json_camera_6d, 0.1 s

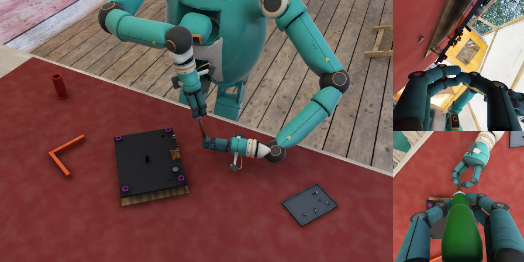R -3 -64 1054, 18 73 66, 39 56 -73, 18, tips 0 -17 145, 12 21 146, -12 14 146. L 18 33 1139, -98 -14 13, -11 -16 -98, 0, tips 0 4 128, 12 -4 130, -12 -4 130. Base. Camera 918, 1 -71 -70
{"right": {"position": [-0.003, -0.064, 1.054], "rotation": [0.901, -0.391, 0.187, 0.394, 0.559, -0.729], "gripper": 0.018, "thumb": [0.000, -0.017, 0.145], "index": [0.012, 0.021, 0.146], "middle": [-0.012, 0.014, 0.146]}, "left": {"position": [0.018, 0.033, 1.139], "rotation": [-0.161, 0.977, -0.139, -0.107, -0.157, -0.982], "gripper": 0.000, "thumb": [0.000, 0.004, 0.128], "index": [0.012, -0.004, 0.130], "middle": [-0.012, -0.004, 0.130]}, "base": [0.000, 0.000, 0.000]}

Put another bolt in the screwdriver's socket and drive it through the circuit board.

{"right": {"position": [0.002, -0.063, 1.052], "rotation": [0.907, -0.367, 0.205, 0.394, 0.573, -0.718], "gripper": 0.003, "thumb": [0.000, 0.005, 0.134], "index": [0.012, -0.001, 0.137], "middle": [-0.012, 0.002, 0.142]}, "left": {"position": [0.018, 0.033, 1.139], "rotation": [-0.160, 0.977, -0.139, -0.108, -0.157, -0.982], "gripper": 0.000, "thumb": [0.000, 0.003, 0.127], "index": [0.012, -0.003, 0.129], "middle": [-0.012, -0.002, 0.130]}, "base": [0.000, 0.000, 0.000]}
